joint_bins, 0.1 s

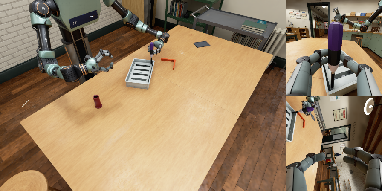R joints 19 24 93 108 -69 -60, 583 -155 364, 35 94 4, 11 -8 99, 40, tips 0 -29 129, 12 28 131, -12 28 131. L joints 18 34 50 117 -101 -17, 490 313 161, 17 -98 -5, -99 -17 -1, 24, tips 0 21 145, 12 -21 146, -12 -21 146. Torso joints 739. Base. Camera 1213 -624 877, -46 52 -72, 76 65 -1

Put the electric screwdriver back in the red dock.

128 128 128 128 128 128 82 128 128 128 128 128 128 128 128 128 131 127 125 125 124 127 20 128 128 128 128 128 128 128 128 128 128 128 128 128
